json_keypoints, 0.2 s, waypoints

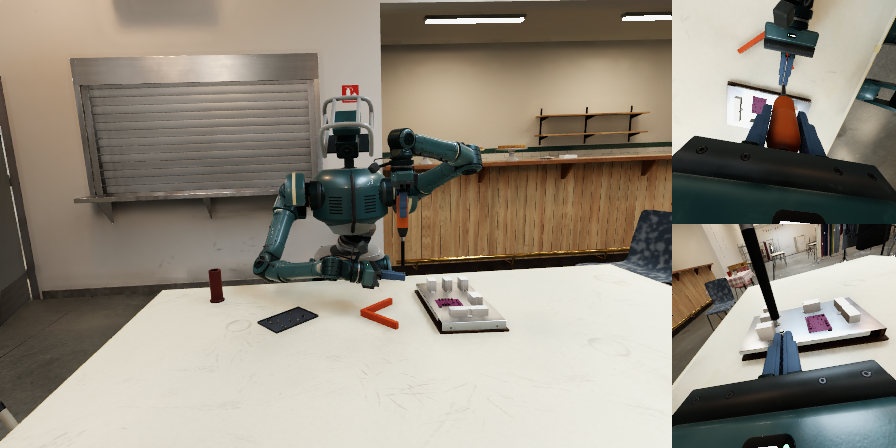R 453 105 97, 0 98 -17, 100 0 0, 2. L 451 110 291, 0 0 -100, -100 5 0, 34. Base. Camera 1565 -147 467, -98 6 -18, 6 100 -4
{"right": {"points": [453.4, -13.2, 117.4, 442.1, 104.9, 96.6, 463.6, 105.0, 96.6]}, "left": {"points": [450.7, 109.8, 411.2, 423.5, 111.2, 291.2, 477.7, 108.4, 291.2]}, "base": [0.0, 0.0, 0.000]}

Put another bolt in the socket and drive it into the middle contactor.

{"right": {"points": [453.2, -12.9, 117.2, 442.8, 105.1, 95.5, 462.8, 105.2, 95.7]}, "left": {"points": [450.4, 110.3, 406.9, 440.4, 110.3, 286.9, 460.8, 109.2, 287.0]}, "base": [-0.2, 0.1, 0.000]}
